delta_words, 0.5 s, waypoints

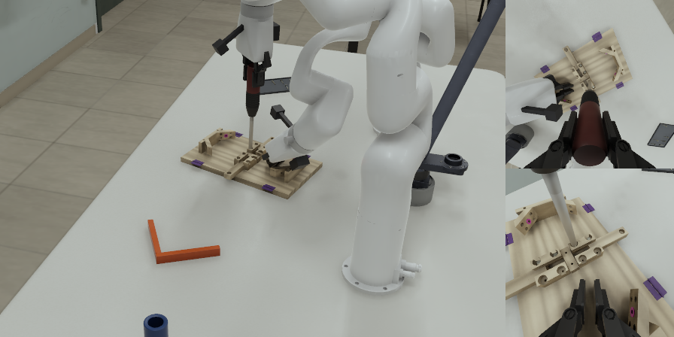R 91 854 1490, -35 71 61, 87 1 49, 11. L 29 656 1546, 0 100 2, -50 -1 87, 34. Camera 896, 2 51 86, 100 -4 0

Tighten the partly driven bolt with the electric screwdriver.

R right 2 down 6 away 2 tipaway 0 L right 1 down 4 close 34
